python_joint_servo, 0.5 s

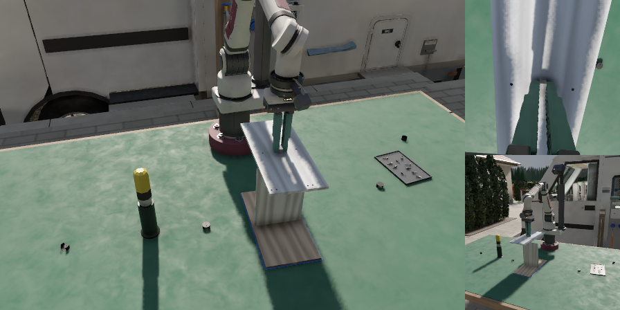R joints 1 19 92 -24 81 161, 399 -7 244, 0 -1 -100, -8 -100 1, 7. Camera 1079 -308 745, -78 22 -58, 27 96 0
arm.servo_j([0.012, 0.340, 1.610, -0.412, 1.414, 2.806])
arm.gripper.move(0.007)

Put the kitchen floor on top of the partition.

arm.servo_j([-0.005, 0.374, 1.660, -0.366, 1.305, 2.860])
arm.gripper.move(0.000)
